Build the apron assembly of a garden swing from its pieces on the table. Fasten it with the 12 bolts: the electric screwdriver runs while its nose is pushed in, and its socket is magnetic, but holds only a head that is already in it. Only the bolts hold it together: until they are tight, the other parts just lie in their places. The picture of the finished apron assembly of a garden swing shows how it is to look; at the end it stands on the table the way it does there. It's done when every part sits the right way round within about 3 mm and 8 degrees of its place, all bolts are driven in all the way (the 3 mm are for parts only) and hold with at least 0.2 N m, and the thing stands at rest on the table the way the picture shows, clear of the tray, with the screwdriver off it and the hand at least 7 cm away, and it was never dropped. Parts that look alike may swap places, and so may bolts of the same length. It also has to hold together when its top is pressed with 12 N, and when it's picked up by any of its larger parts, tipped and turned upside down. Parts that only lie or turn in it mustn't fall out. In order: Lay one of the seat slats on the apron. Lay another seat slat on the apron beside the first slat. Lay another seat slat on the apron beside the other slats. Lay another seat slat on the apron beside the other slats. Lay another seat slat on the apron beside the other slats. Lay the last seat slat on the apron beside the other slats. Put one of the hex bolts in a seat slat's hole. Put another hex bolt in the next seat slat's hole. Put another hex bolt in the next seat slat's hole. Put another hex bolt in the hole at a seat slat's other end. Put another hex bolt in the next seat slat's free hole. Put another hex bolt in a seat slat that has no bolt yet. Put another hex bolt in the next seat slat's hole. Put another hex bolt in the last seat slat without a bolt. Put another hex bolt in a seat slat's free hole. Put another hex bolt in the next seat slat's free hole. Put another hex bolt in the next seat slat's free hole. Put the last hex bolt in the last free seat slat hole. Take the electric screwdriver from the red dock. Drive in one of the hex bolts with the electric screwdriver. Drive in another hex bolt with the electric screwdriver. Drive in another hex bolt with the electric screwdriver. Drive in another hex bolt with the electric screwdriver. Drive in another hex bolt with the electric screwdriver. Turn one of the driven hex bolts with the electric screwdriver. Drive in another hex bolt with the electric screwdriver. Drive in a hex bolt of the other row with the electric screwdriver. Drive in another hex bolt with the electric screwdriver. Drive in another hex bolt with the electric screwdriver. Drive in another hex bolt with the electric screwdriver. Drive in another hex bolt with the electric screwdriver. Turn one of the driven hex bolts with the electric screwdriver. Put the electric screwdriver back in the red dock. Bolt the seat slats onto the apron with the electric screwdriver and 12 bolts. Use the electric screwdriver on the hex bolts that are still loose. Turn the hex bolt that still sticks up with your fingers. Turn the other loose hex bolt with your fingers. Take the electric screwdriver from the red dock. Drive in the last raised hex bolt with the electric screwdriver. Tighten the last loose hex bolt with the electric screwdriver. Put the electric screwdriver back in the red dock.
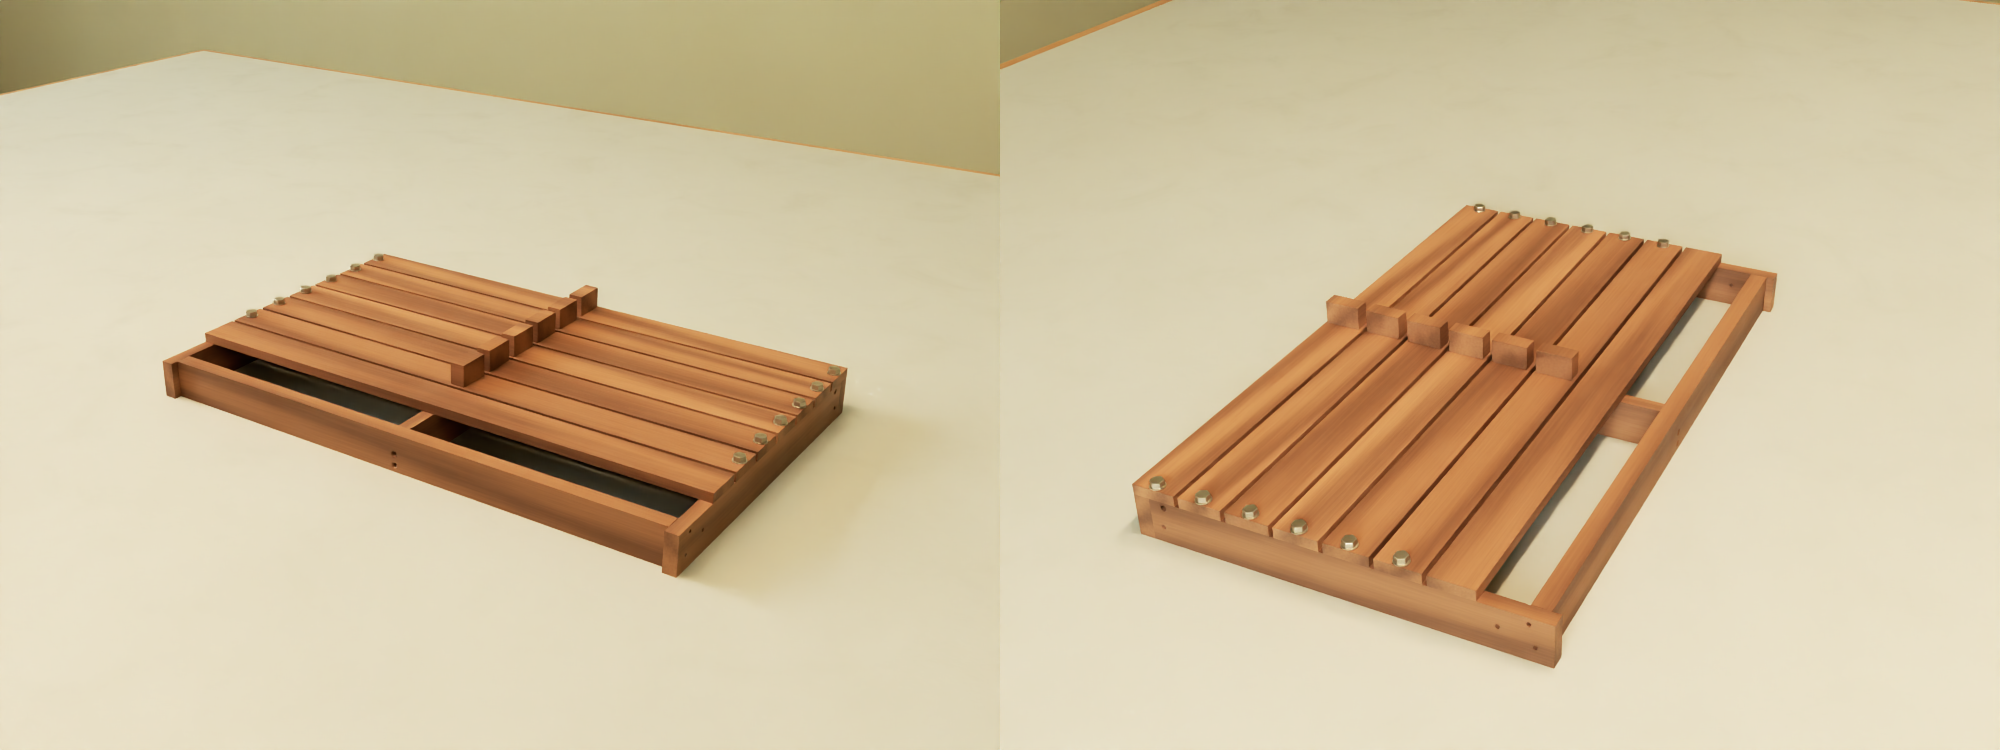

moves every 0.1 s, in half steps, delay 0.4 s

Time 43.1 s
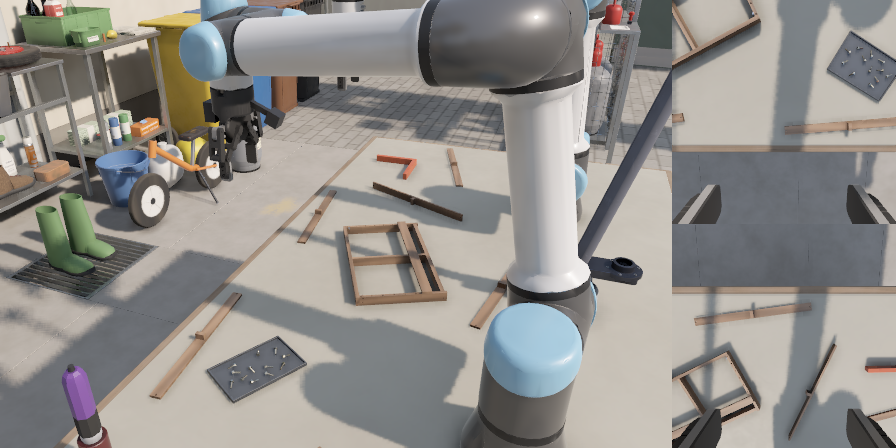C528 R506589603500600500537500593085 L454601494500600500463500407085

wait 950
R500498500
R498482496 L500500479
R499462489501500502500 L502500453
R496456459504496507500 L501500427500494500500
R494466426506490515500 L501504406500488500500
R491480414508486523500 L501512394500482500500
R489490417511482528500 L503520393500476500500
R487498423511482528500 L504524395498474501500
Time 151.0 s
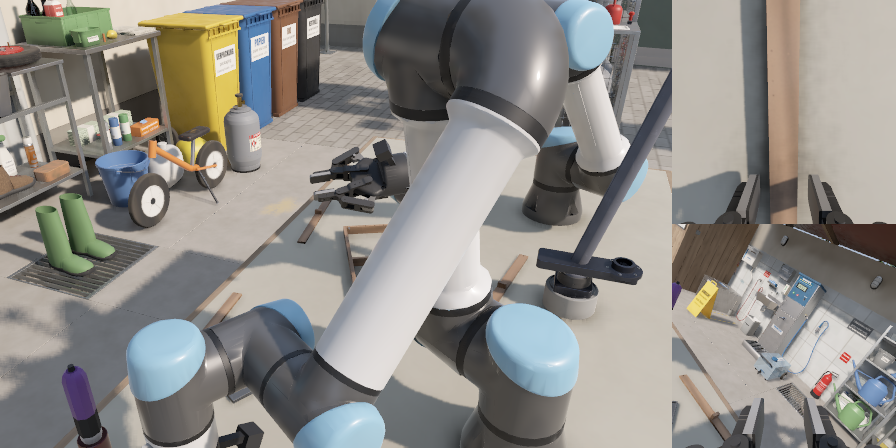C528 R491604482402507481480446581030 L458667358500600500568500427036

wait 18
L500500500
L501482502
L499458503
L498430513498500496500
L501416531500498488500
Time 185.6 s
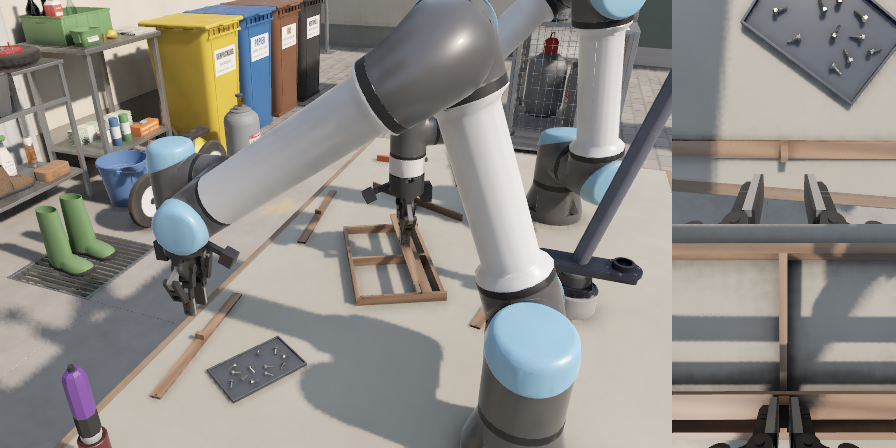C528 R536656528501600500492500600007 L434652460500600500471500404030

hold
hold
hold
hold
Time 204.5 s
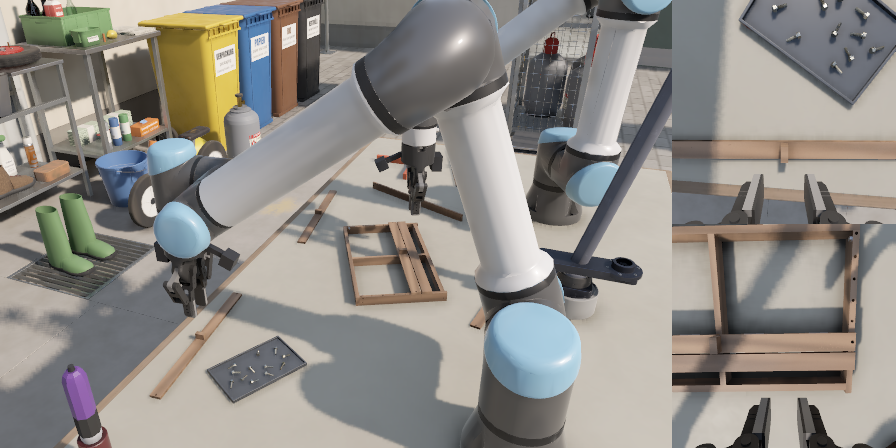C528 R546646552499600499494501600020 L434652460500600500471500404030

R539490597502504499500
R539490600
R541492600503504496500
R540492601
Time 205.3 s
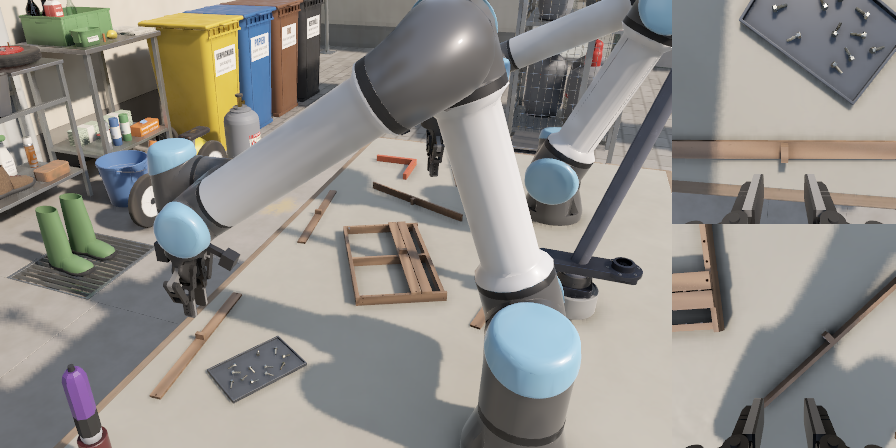C528 R562640595500600499499501600030 L434652460500600500471500404030

R538498602501504497500
R537496601
R537494601504504498500
R538492602
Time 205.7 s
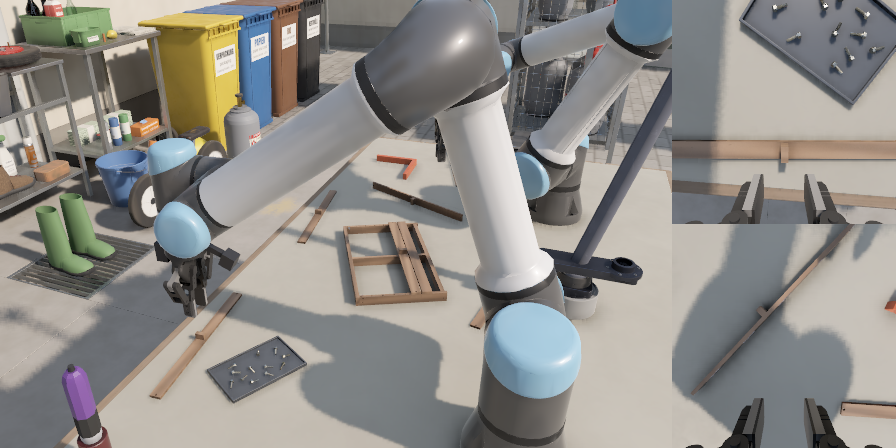C528 R570639617499600499502501600030 L434652460500600500471500404030

R540496601502504499500
R539502597
R538510595502502499500
R536518594502502499500
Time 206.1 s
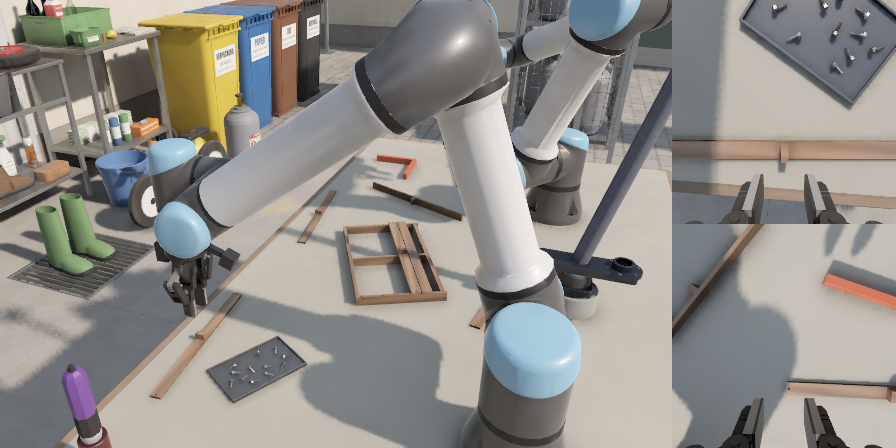C528 R578638638500600499505501600030 L434652460500600500471500404030

R532534583502504499500
R524548569
R512552539
R504550516
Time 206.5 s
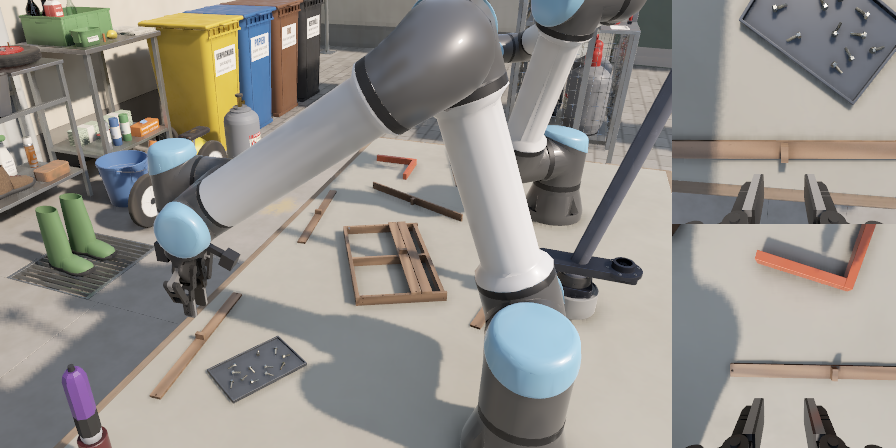C528 R587639659499600498506502600030 L434652460500600500471500404030

R501532502
R500512500
R500502500502500499500
hold
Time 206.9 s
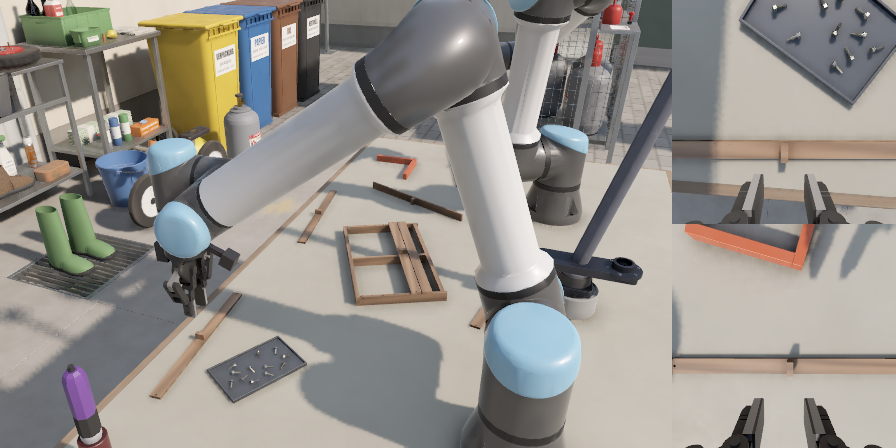C528 R591649671499600498508502600030 L434652460500600500471500404030

hold
hold
hold
hold
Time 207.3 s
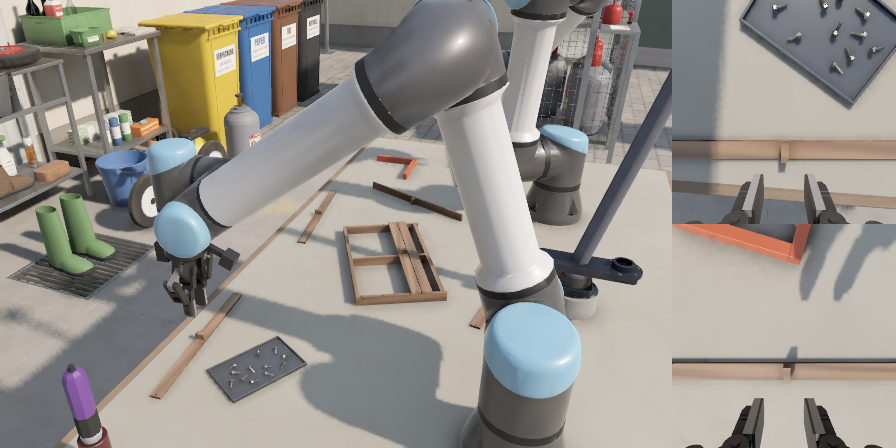C528 R591652671500600499508501600030 L434652460500600500471500404030

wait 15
R500502500500500500494
R498516501
R498534501
R498540501500498500500
R499538503
R499536503
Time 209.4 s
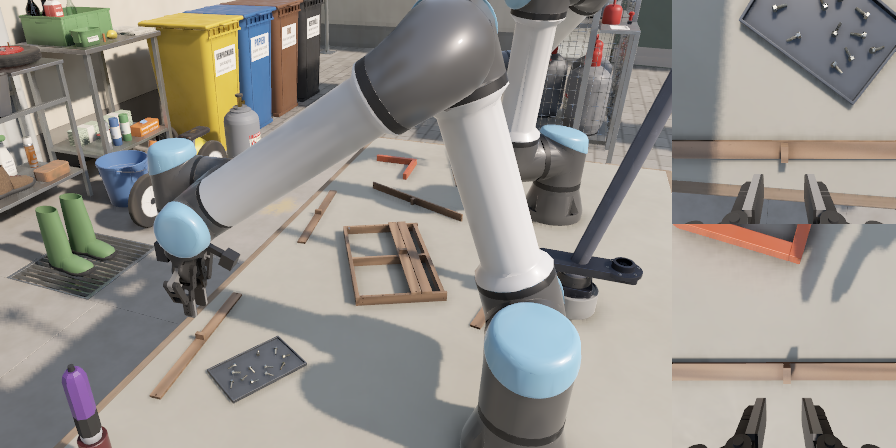C528 R591653671500600499508501600024 L434652460500600500471500404030

R499534503
R499528503
R498524501
R500518500
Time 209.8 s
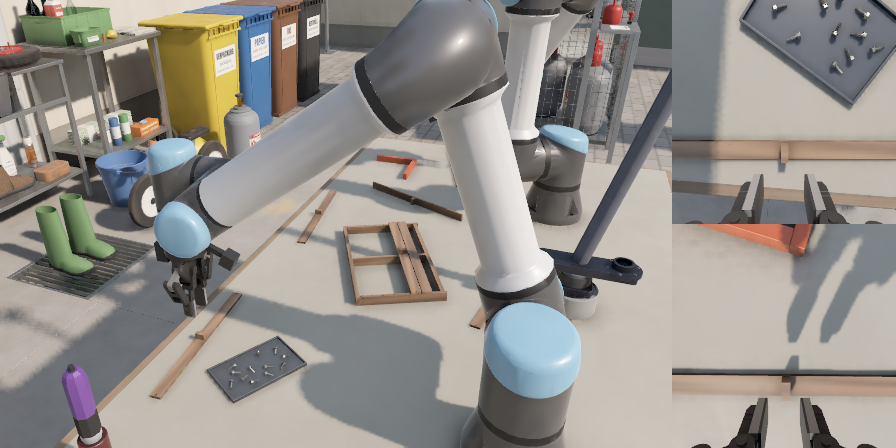C528 R591661671500600499507501600024 L434652460500600500471500404030

R500514500500500500476
hold
R500502500
hold
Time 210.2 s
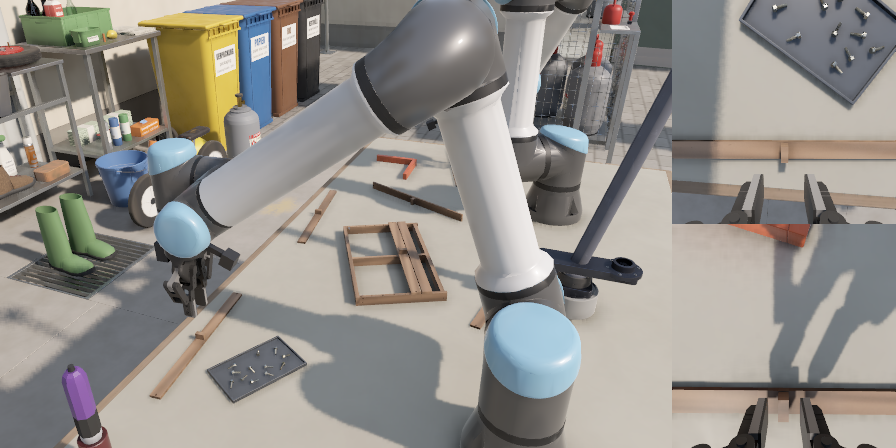C528 R590667671500600499507501600024 L434652460500600500471500404030

hold
hold
hold
hold
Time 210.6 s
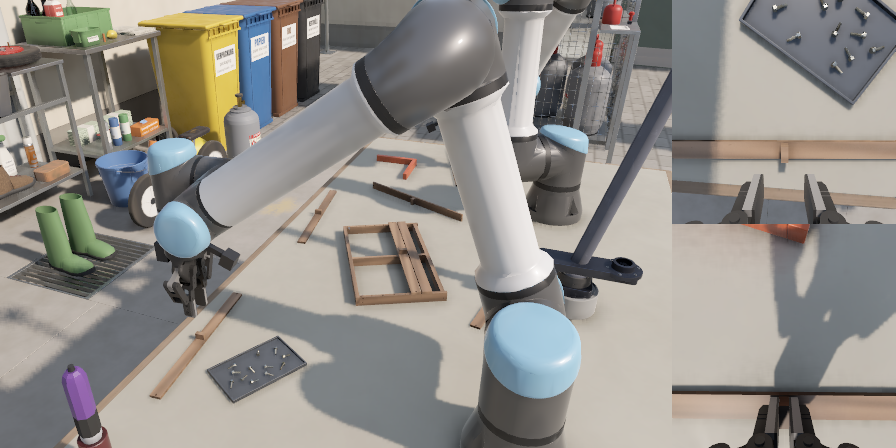C528 R590668672500600499507501600007 L434652460500600500471500404030

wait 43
R499496498
R500474496
R496450489
R484436467
R472440440
R463452420500498500500
R458470407498496501500
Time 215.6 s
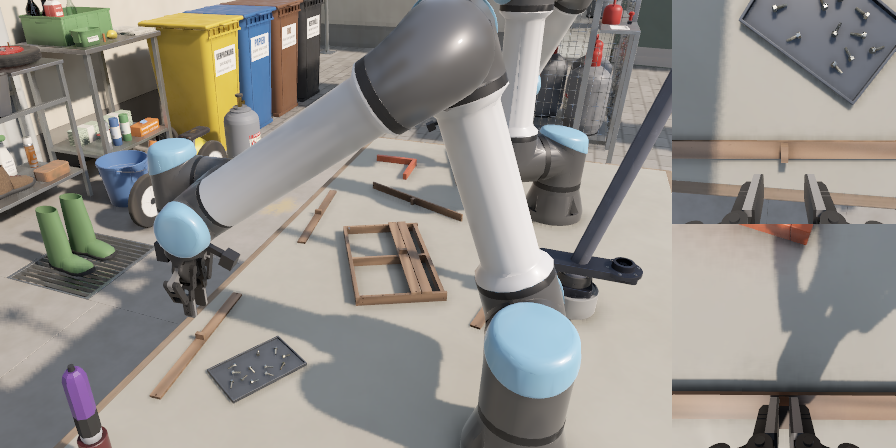C528 R590664671500600500507500600007 L434652460500600500471500404030

R458480402497496499500
R461484403497496499500
R460488401498496501500
R459488400
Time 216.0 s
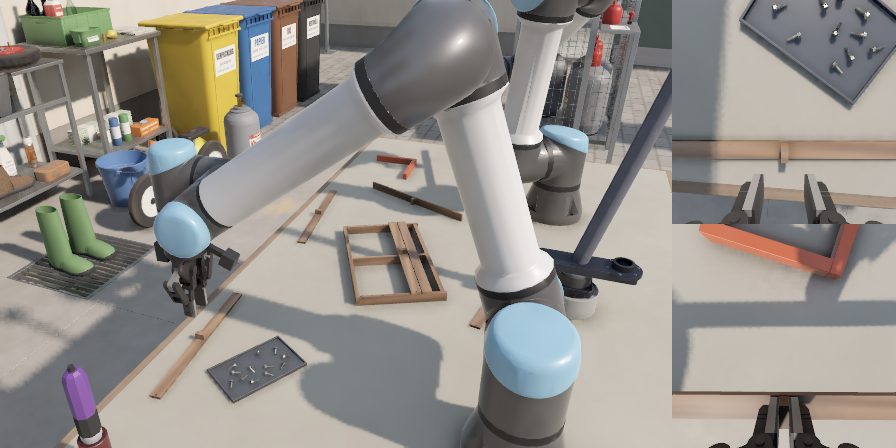C528 R584653657500600500506500600007 L434652460500600500471500404030

R460488399498498501500
R460490401498496501500
R461490403
R461490403496496502500
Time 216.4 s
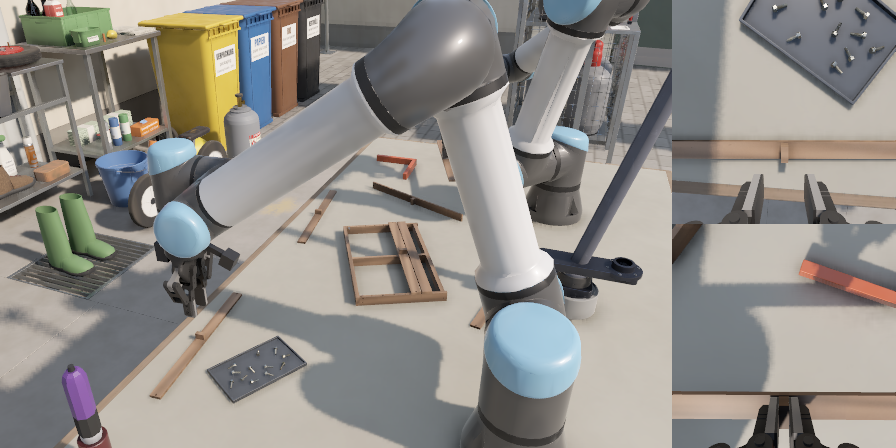C528 R575649636501600501503499600007 L434652460500600500471500404030

R461494403496496502500
R457496400
R456494399497496499500
R457490396
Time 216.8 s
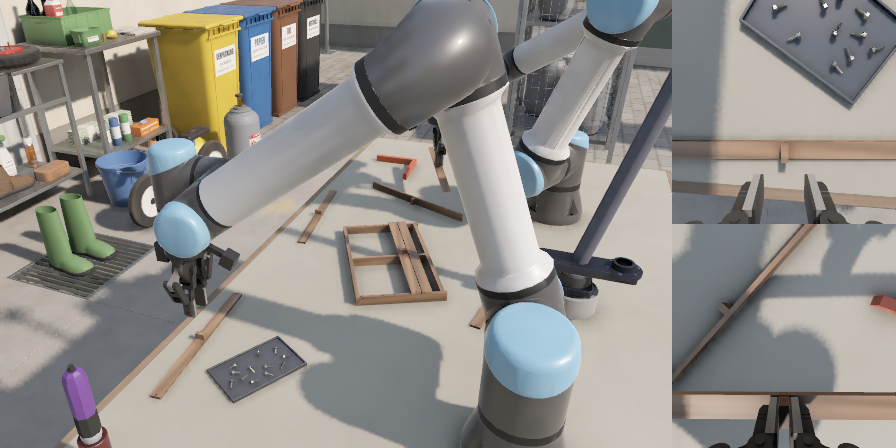C528 R567647614501600501501499600007 L434652460500600500471500404030

R459490397496496502500
R459492397
R456496399498496501500
R449498398
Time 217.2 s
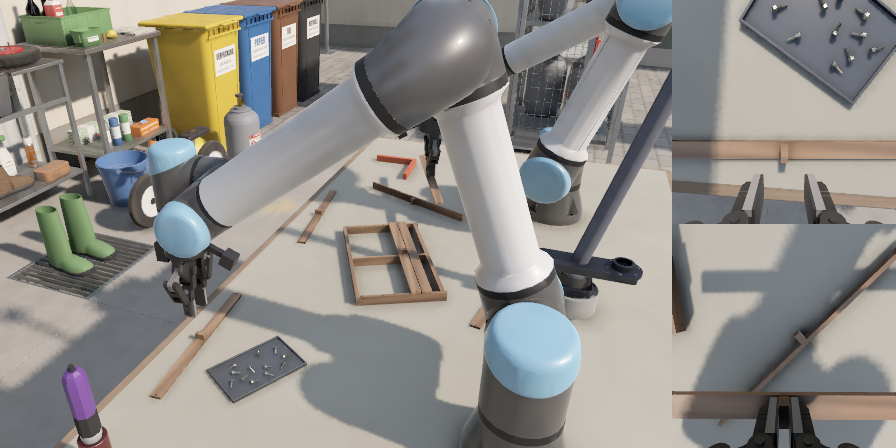C528 R558645593502600501498499600007 L434652460500600500471500404030

R451500402496496502500
R454502400
R457506400496498502500
R459508400497496499500 L500500500
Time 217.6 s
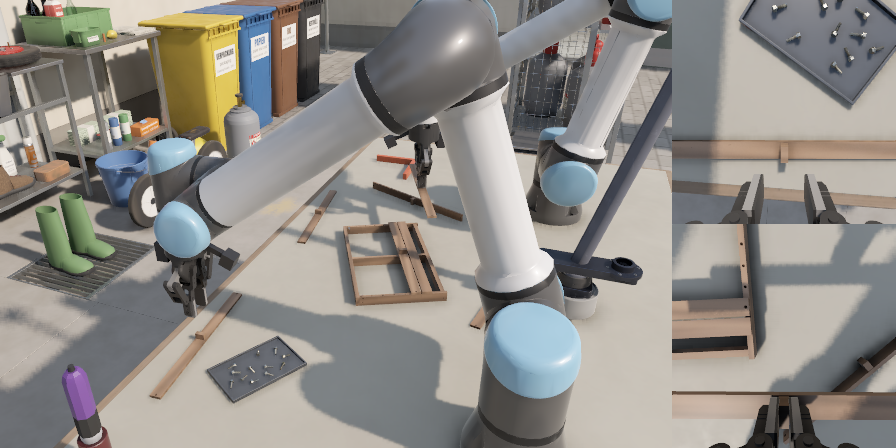C528 R549644571502600501496499600007 L434652460500600500471500404030

R460512401
R461518403498498501500
R462528409
R469536426496498502500
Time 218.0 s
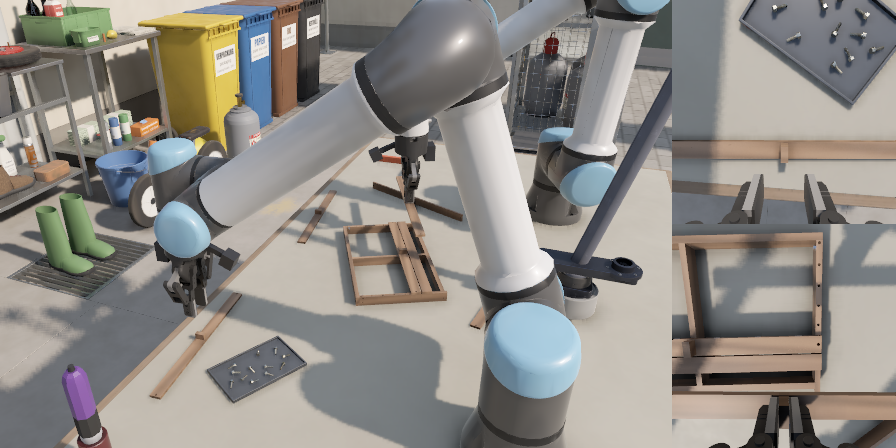C528 R539644550501600501494499600007 L434652460500600500471500404030

R481544458
R491544484
R496528497
hold
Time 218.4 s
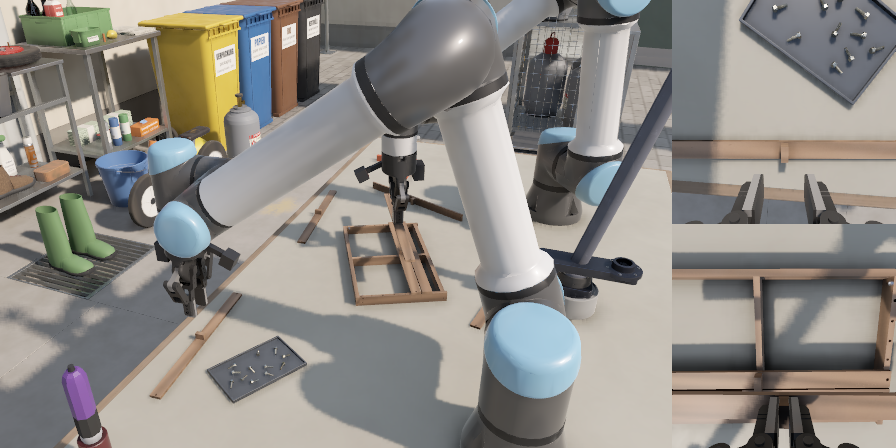C528 R531648530502600501492499600007 L434652460500600500471500404030

hold
hold
hold
hold
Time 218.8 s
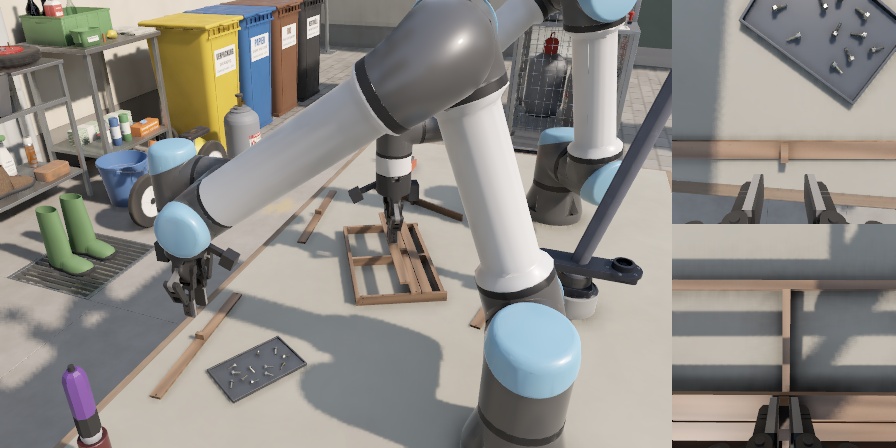C528 R529655527501600500492500600007 L434652460500600500471500404030

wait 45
R502502499
R503510501
R503518501501500502500
R503520501
R503518501499500503500
R501514502
R501508502
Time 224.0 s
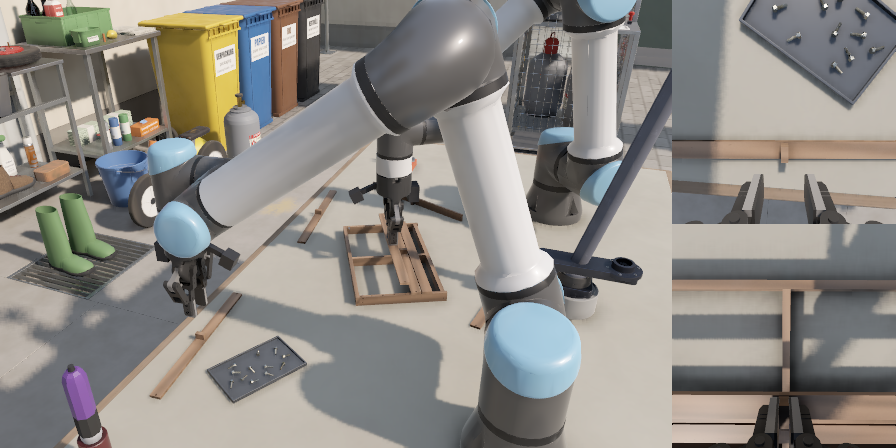C528 R530657527501600500492500600007 L434652460500600500471500404030

R500504500
hold
hold
hold
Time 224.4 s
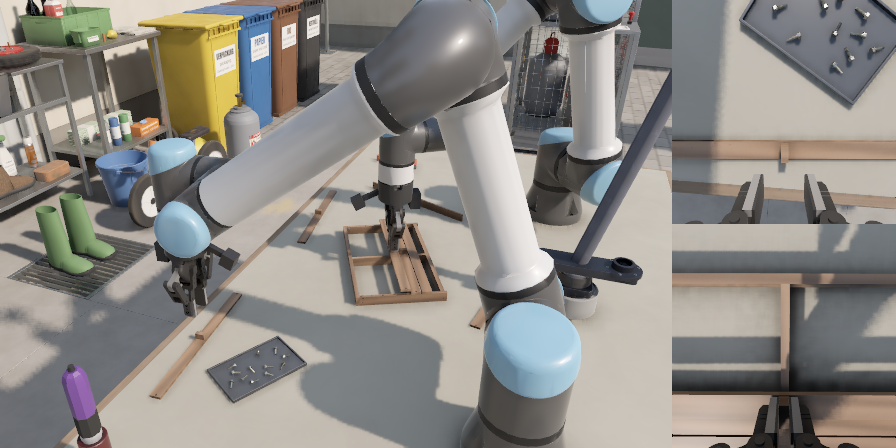C528 R530661527500600500492500600007 L434652460500600500471500404030

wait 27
R500504500
R500506500
R500506500
R500506500
hold
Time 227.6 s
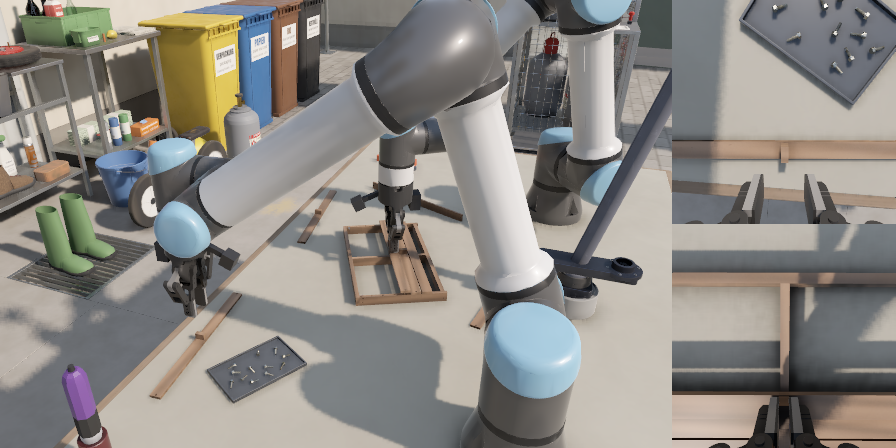C528 R530661527500600500492500600007 L434652460500600500471500404030

R500502500500500500514
R500502500500500500513
hold
R500500500
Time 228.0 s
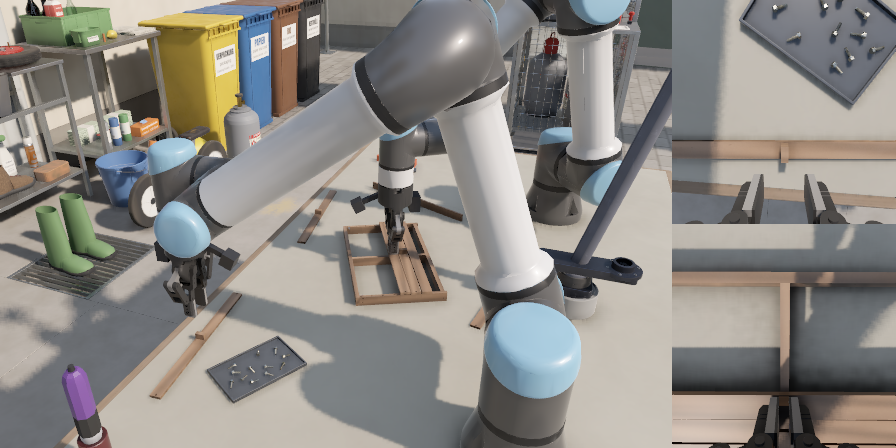C528 R530662527500600500492500600007 L434652460500600500471500404030

hold
hold
hold
hold
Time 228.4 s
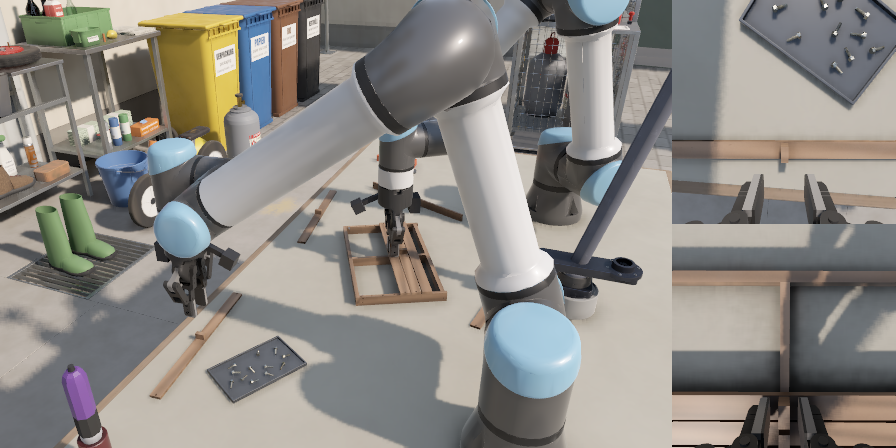C528 R530663527500600500492500600021 L434652460500600500471500404030

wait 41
R501484502
R501462502
R491446512500502500500
R476438531500504500500
R464444554501508497500
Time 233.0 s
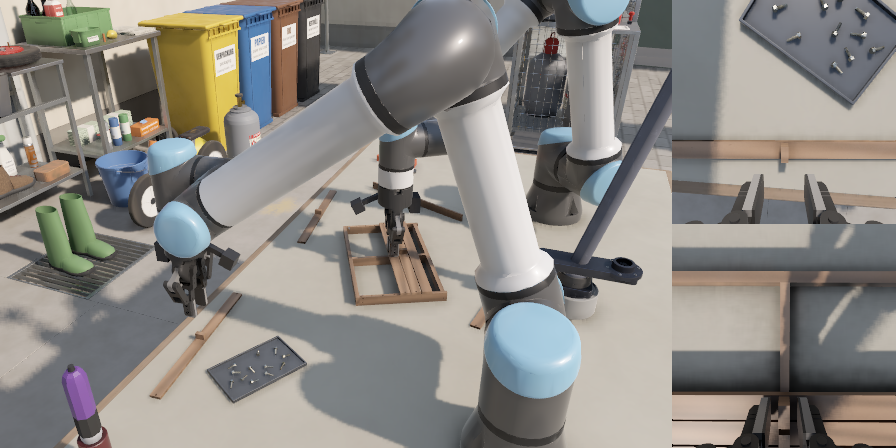C528 R530662527500600500492500600020 L434652460500600500471500404030

R450456571501510497510
R444468581500512500500
R444478581500512500500
R443482579502512499500
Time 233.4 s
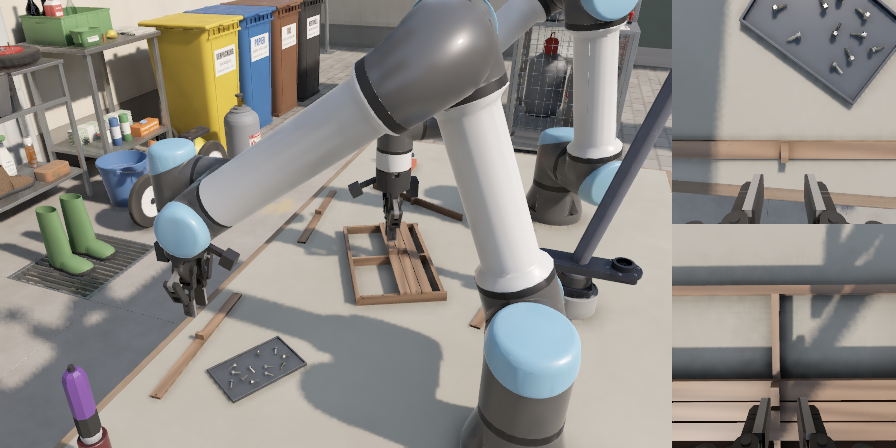C528 R527650532499600499494501600020 L434652460500600500471500404030

R440484581502514499500
R440484581502512499500
R440486581502512499500
R440486581500512500500
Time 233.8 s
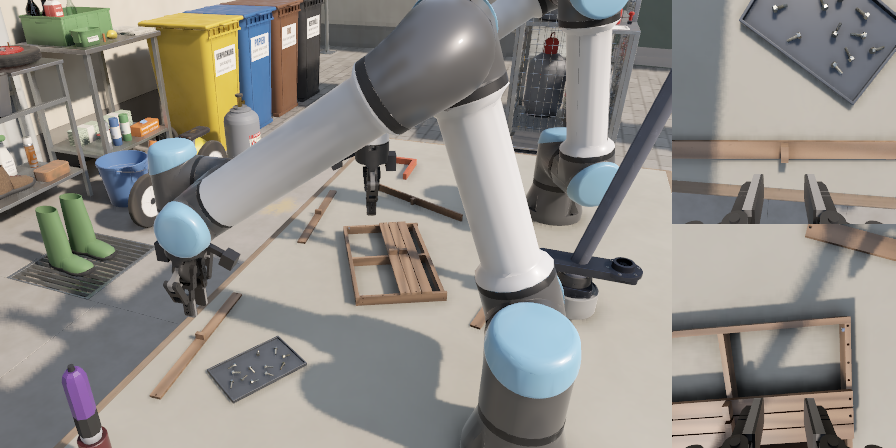C528 R515644549500600499503501600030 L434652460500600500471500404030

R440490581500512500500
R438496582503512501500
R440506578503514501500
R448524567500512500500
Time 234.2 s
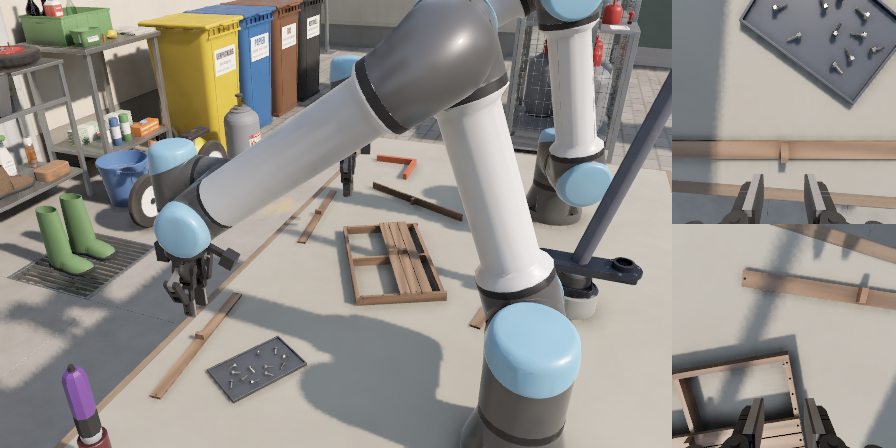C528 R502640566501600499512500599030 L434652460500600500471500404030

R463546550500508500500
R480556529
R495550507
R502534499
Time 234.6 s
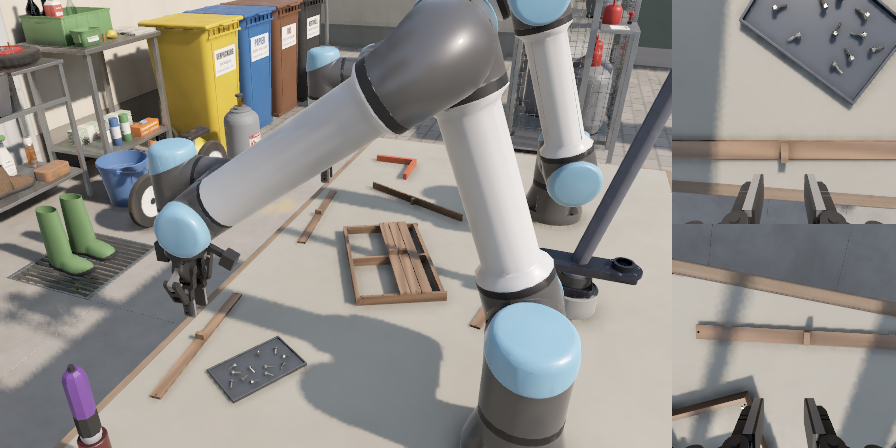C528 R489641584501600500522500598030 L434652460500600500471500404030

R501514497
hold
hold
hold
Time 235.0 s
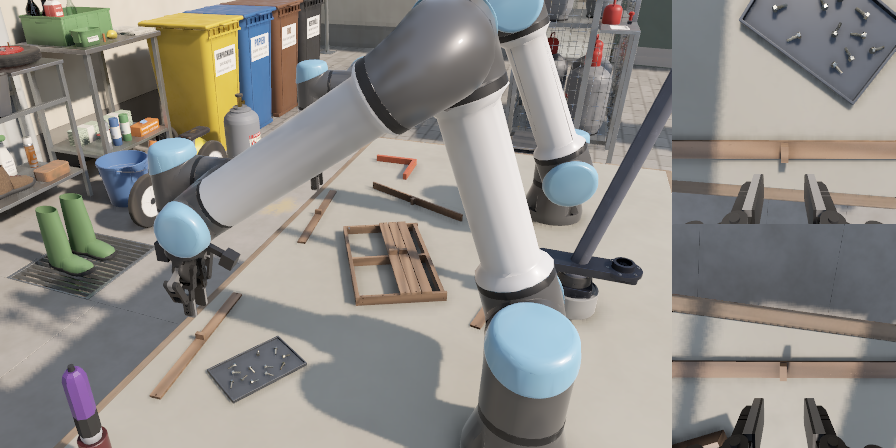C528 R485651589502600499524500597030 L434652460500600500471500404030

hold
hold
hold
hold
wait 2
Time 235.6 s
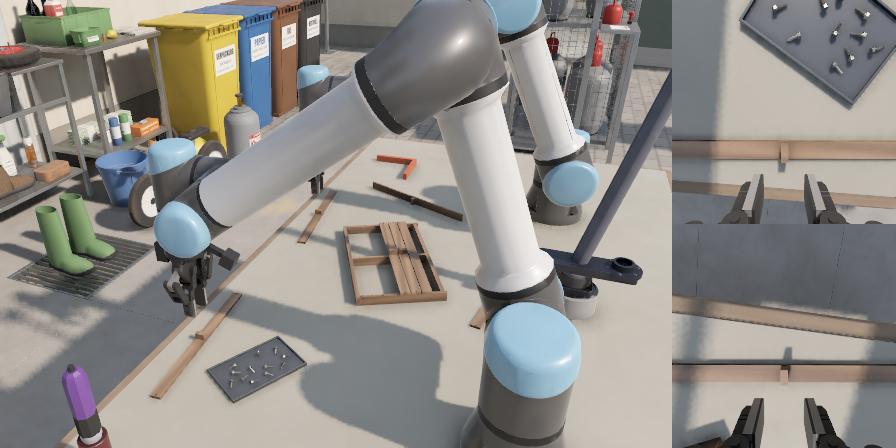C528 R485652589501600500524500597030 L434652460500600500471500404030

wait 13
R500502500500500500494
R500514500
R500530500
R502540499501502502500
R500538500
R500534500
R500530500
R500526500
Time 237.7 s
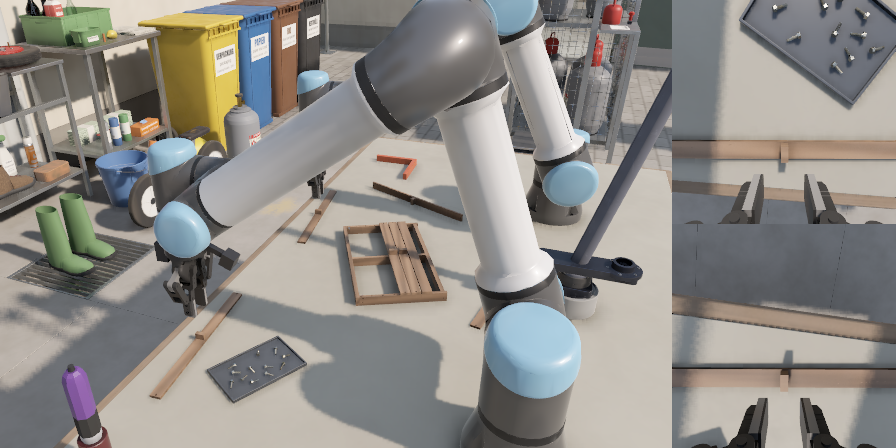C528 R485657589501600500524500597024 L434652460500600500471500404030

R502524499
R500518500
R500514500500500500476
R500508500
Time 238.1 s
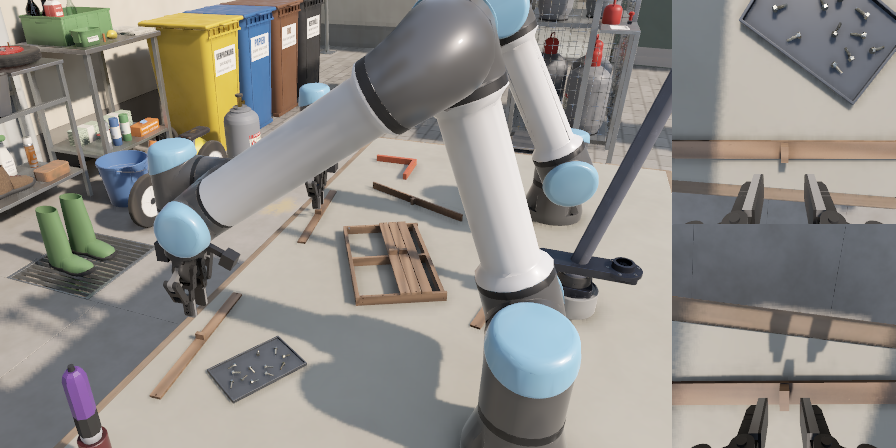C528 R485664589501600500525500597024 L434652460500600500471500404030

R500504500
hold
hold
hold
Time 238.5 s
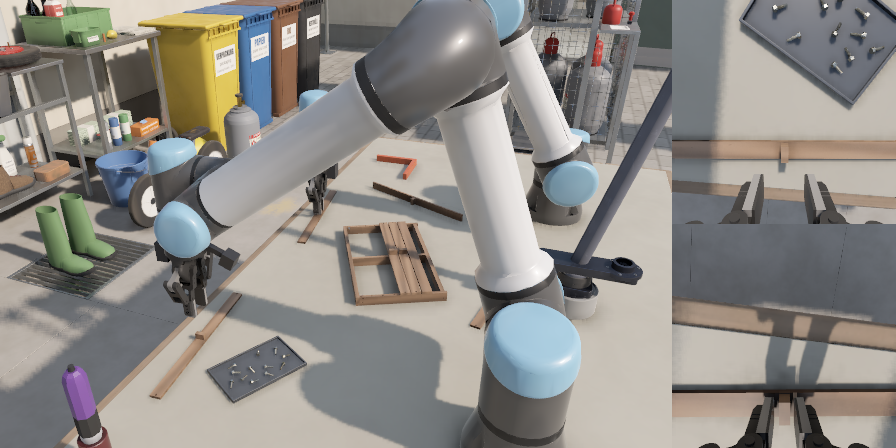C528 R485667589500600500525500597007 L434652460500600500471500404030

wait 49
R500500500
R501478502
R502450499
R514430479500498500500
R529430452500494500500
R541444430500490500500
R552466417500486500500
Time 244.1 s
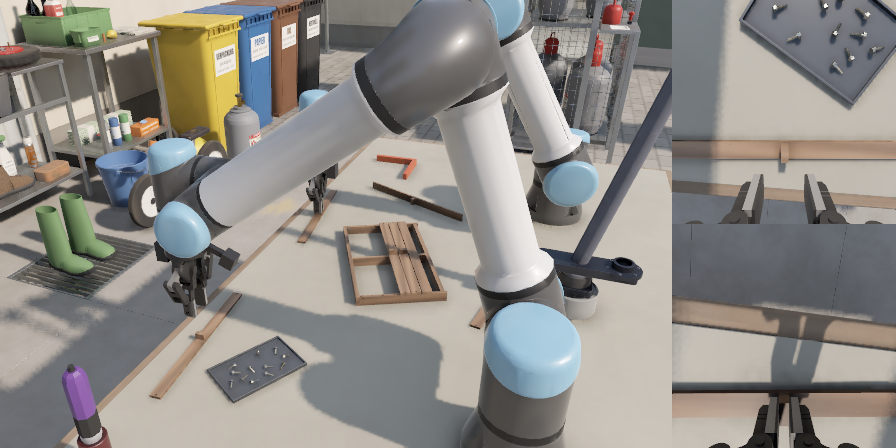C528 R485664589500600500525500597007 L434652460500600500471500404030

R557476412500486500500
R557480412499486498500
R560486410499486498500
R560492410499486498500
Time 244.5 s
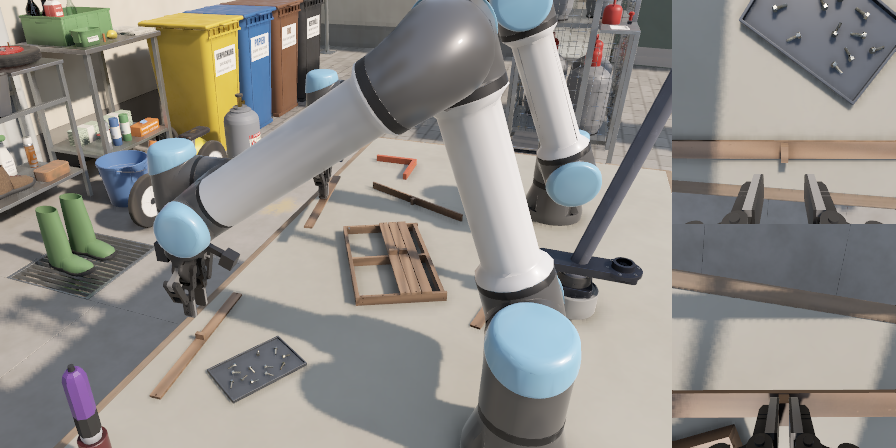C528 R492651577500600500519500598007 L434652460500600500471500404030

R556492410499486498500
R551490410499486498500
R551494410498486501500
R554502411498486501500
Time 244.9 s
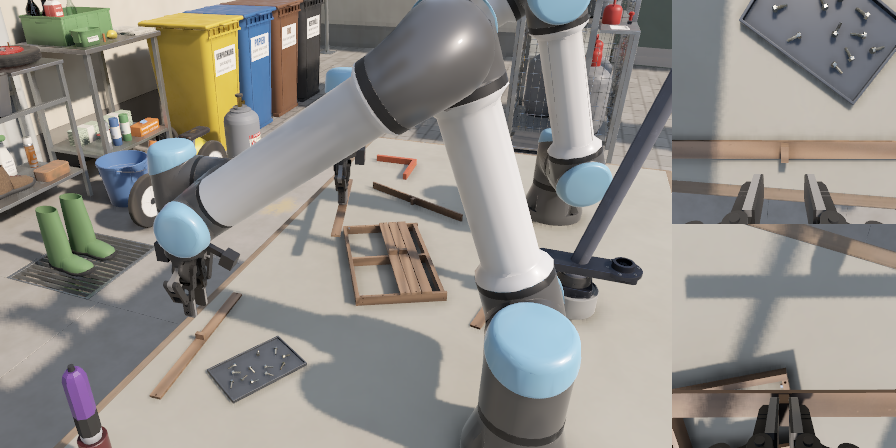C528 R505647558499600501509499600007 L434652460500600500471500404030

R548516421500490500500
R541534434499492498500
R525546459497494499500
R509544484
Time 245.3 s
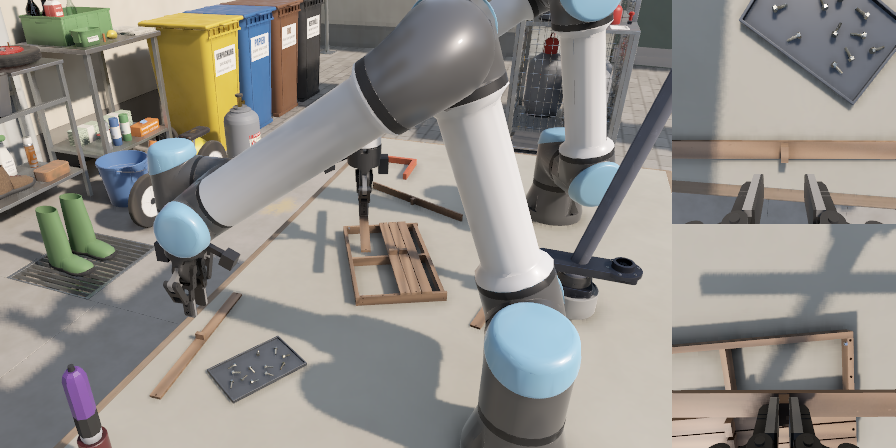C528 R517646538499600501498499600007 L434652460500600500471500404030

R501530497
hold
hold
R500500500
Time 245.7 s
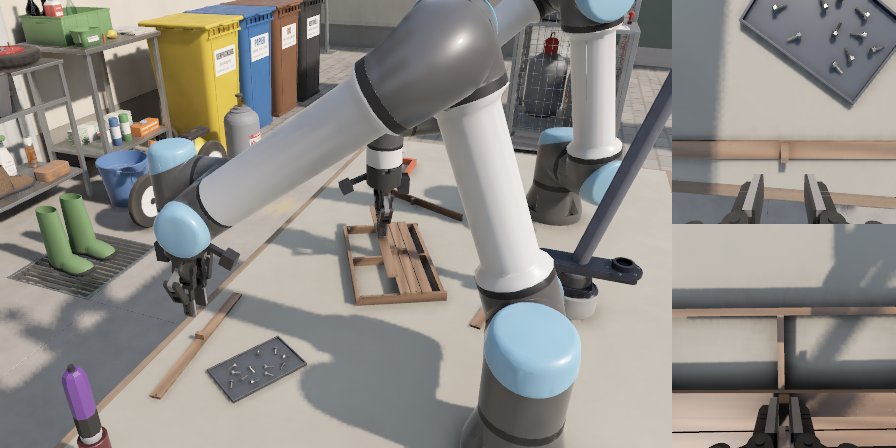C528 R524653526500600501492499600007 L434652460500600500471500404030

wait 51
R500506500
R501514502
R501518502500498500500
R503516501
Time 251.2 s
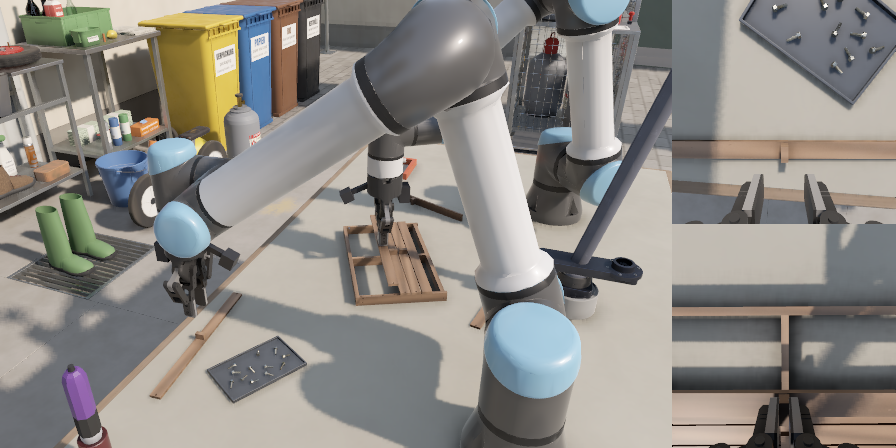C528 R524656526499600500493500600007 L434652460500600500471500404030

R503512501
R500508500
hold
R500502500
